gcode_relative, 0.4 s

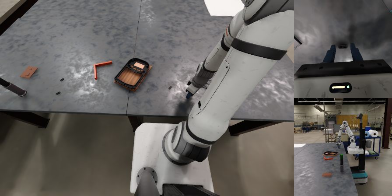R 365 -103 23, -1 0 -100, -70 71 1, 41. Base. Camera -12 153 658, 48 2 -88, 4 -100 0

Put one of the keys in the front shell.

G91 G1 X-0.6 Y-0.2 Z-5.8 A0.0 B-0.5 C0.0 S40.8
